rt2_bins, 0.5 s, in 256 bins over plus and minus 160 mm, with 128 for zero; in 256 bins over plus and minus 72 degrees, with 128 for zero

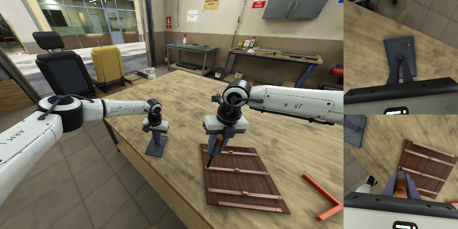R 466 -102 925, 0 0 -100, 25 -97 0, 30. L 558 182 777, 0 0 -100, 2 100 0, 10. Base. Camera 155 17 1334, 77 15 -62, 20 -98 0

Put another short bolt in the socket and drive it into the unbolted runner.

0 127 128 127 128 128 128 254 128 128 127 128 128 128 241 128 128 128
